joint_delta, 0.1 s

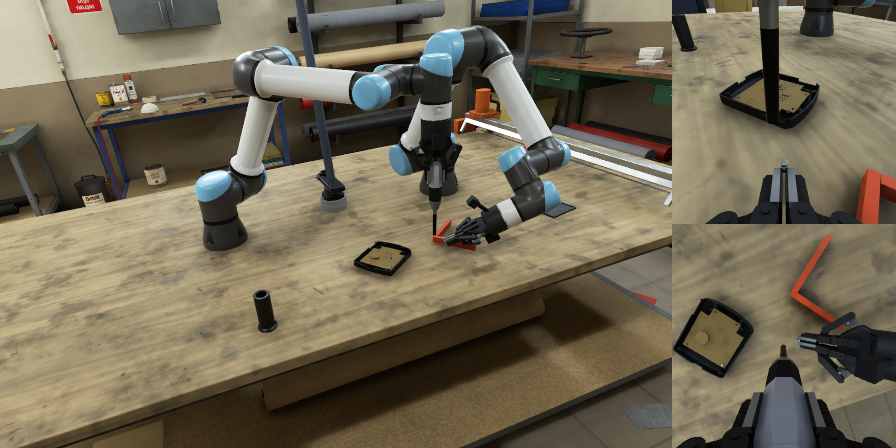R joints 41 28 67 95 90 62, 495 136 263, 0 0 -100, 36 93 0, 31. L joints -10 29 110 90 44 33, 509 186 55, -39 -80 -45, -90 43 1, 2. Camera 1444 -449 684, -85 27 -45, 34 94 -9

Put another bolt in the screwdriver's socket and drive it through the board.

R500499499499500500490 L520495516527482519498
